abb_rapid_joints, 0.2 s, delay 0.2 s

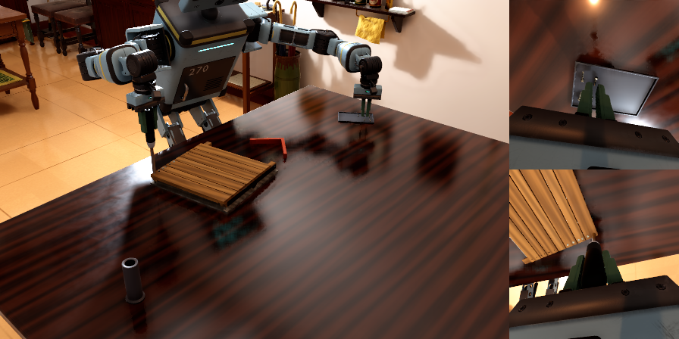R joints 135 65 -89 78 -87 104 3, 534 -503 216, 0 0 -100, 17 -99 1, 29. L joints 108 49 -77 64 -99 88 -35, 614 444 32, 0 0 -100, -74 -67 0, 8. Torso joints 336. Base. Camera 1921 -1150 920, -69 53 -50, 61 79 0
T_ROB_R: MoveAbsJ [135.1,65.1,-88.6,78.1,-87.3,104.0,3.4], vmax, fine, tool0;
T_ROB_R: g_MoveTo 29.2;
T_ROB_L: MoveAbsJ [107.7,49.3,-76.8,63.5,-99.4,87.9,-34.5], vmax, fine, tool0;
T_ROB_L: g_MoveTo 7.9;
Set_torso [336.0];
Set_base [0.0,0.0,0.0];

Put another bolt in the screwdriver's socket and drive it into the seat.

T_ROB_R: MoveAbsJ [123.7,64.5,-70.3,78.5,-93.7,110.0,3.4], vmax, fine, tool0;
T_ROB_R: g_MoveTo 0.0;
T_ROB_L: MoveAbsJ [109.0,49.7,-76.4,64.4,-99.3,89.1,-34.1], vmax, fine, tool0;
T_ROB_L: g_MoveTo 8.9;
Set_torso [325.9];
Set_base [0.0,0.1,0.0];
